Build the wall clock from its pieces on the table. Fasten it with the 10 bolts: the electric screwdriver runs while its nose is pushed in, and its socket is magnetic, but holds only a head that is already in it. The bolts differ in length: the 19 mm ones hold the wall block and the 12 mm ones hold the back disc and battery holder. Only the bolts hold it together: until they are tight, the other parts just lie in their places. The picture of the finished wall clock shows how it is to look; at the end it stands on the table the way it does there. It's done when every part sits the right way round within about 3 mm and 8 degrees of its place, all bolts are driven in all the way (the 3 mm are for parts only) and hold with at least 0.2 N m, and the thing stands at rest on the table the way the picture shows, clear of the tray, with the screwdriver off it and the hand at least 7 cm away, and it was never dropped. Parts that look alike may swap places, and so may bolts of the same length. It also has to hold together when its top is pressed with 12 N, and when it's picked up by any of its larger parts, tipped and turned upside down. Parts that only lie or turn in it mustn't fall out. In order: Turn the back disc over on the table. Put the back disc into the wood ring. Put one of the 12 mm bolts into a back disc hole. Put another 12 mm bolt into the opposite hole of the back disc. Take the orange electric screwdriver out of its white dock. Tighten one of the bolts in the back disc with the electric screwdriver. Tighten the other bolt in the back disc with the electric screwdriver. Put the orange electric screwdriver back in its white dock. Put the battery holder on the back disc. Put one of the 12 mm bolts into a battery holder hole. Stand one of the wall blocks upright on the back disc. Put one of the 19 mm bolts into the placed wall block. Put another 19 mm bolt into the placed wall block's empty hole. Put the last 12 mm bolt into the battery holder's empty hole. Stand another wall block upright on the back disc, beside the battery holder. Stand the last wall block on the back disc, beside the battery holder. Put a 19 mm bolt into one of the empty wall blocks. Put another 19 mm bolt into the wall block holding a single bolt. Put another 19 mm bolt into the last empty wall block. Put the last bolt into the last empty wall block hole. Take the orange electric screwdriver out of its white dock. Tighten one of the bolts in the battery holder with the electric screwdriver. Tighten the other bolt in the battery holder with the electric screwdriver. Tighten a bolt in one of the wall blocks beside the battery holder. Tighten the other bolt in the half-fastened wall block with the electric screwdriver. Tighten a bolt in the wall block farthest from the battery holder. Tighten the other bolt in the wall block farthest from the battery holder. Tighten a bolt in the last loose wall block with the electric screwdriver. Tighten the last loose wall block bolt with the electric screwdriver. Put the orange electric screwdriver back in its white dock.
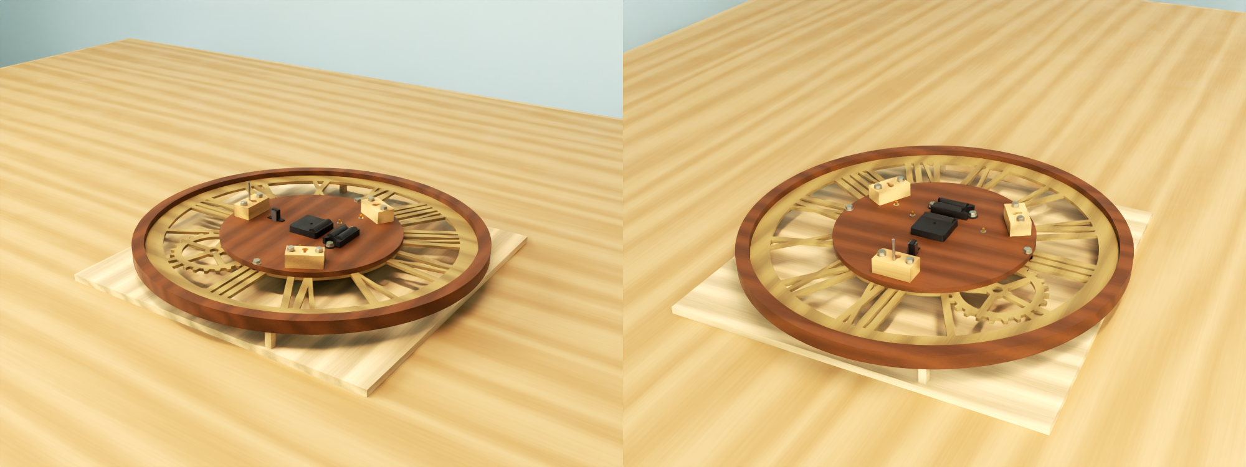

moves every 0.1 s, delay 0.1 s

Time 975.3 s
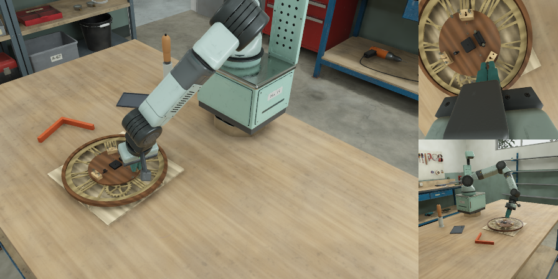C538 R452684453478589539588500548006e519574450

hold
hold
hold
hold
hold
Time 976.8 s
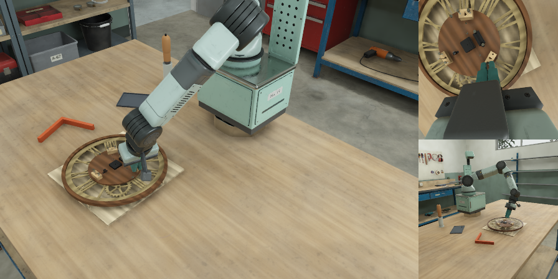C538 R452684453479589539588500548006e519574450

hold
hold
hold
hold
hold
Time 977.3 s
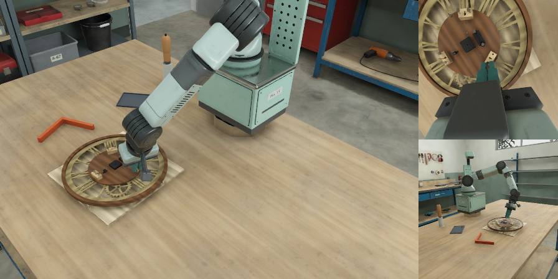C538 R452684453479589539588500548006e519574450

hold
hold
hold
hold
hold
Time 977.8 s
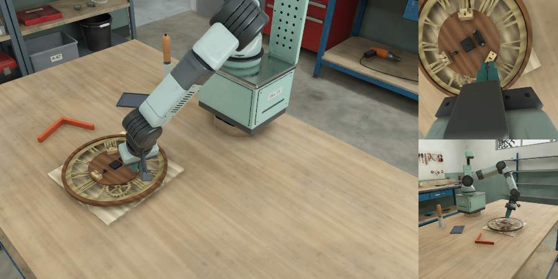C538 R452684453479589539588500548006e519574450

hold
hold
hold
hold
hold
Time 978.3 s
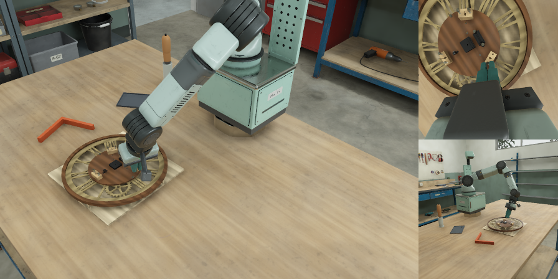C538 R452684453479589539588500548006e519574450

hold
hold
hold
hold
hold
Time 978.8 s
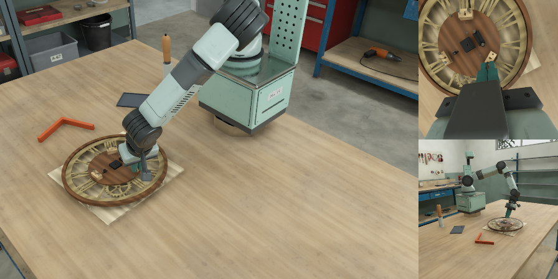C538 R452684453479589539588500548006e519574450

hold
hold
hold
hold
hold
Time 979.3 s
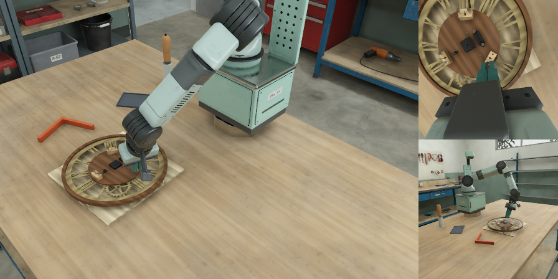C538 R452684453479589539588500548006e519574450

hold
hold
hold
hold
hold
